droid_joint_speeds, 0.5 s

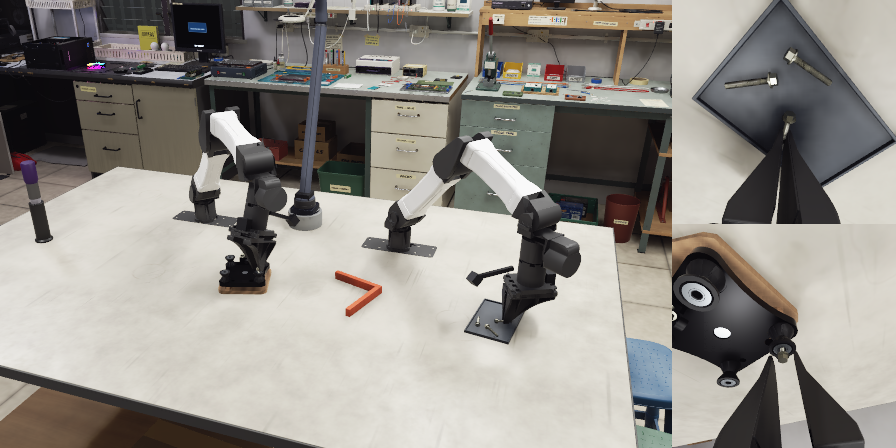R joints 48 41 60 67 109 58, 393 39 68, 37 -7 -93, 21 98 1, 19. L joints -52 42 71 67 90 63, 352 613 15, 0 0 -100, -91 -42 0, 4. Camera 1578 656 777, -86 -30 -41, -33 94 -1

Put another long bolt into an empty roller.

[0.00, -0.02, 0.00, 0.00, -0.02, 0.00, 0.75, 0.00, -0.01, -0.04, 0.08, -0.03, 0.01, 1.00]
